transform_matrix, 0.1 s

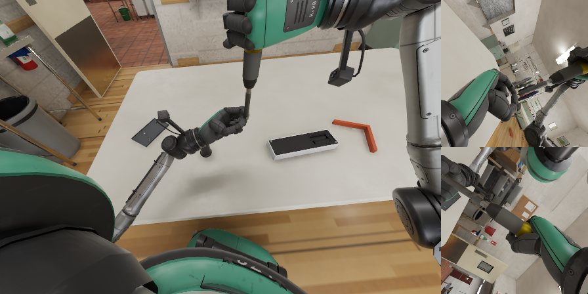R 438 125 418, 50 86 -11, -87 50 -7, 0, tips 36 65 101, 20 36 71, 5 35 70, -9 31 64, -22 31 61. L 411 63 237, -8 -94 32, -100 8 -1, 0, tips 18 -39 106, 19 -52 108, 7 -43 70, -10 -41 63, -22 -39 57. Base. Head 20 46. Camera 141 28 498, 53 24 -81, 34 -94 -5
right matrix: 0.002 -0.865 0.502 0.438 -0.130 0.497 0.858 0.125 -0.992 -0.067 -0.111 0.418; gripper: 0.000; thumb: 0.036 0.065 0.101; index: 0.020 0.036 0.071; middle: 0.005 0.035 0.070; ring: -0.009 0.031 0.064; little: -0.022 0.031 0.061
left matrix: 0.012 -0.997 -0.079 0.411 0.324 0.079 -0.943 0.063 0.946 -0.014 0.324 0.237; gripper: 0.000; thumb: 0.018 -0.039 0.106; index: 0.019 -0.052 0.108; middle: 0.007 -0.043 0.070; ring: -0.010 -0.041 0.063; little: -0.022 -0.039 0.057
base: 0.000 0.000 0.000
head: 0.347 0.803

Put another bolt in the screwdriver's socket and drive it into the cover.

right matrix: 0.001 -0.865 0.501 0.438 -0.130 0.497 0.858 0.125 -0.992 -0.066 -0.112 0.418; thumb: 0.034 0.069 0.099; index: 0.022 0.044 0.057; middle: 0.005 0.045 0.058; ring: -0.010 0.043 0.051; little: -0.022 0.039 0.046
left matrix: 0.012 -0.997 -0.079 0.411 0.324 0.079 -0.943 0.063 0.946 -0.015 0.324 0.237; thumb: 0.018 -0.041 0.106; index: 0.019 -0.051 0.107; little: -0.021 -0.040 0.057
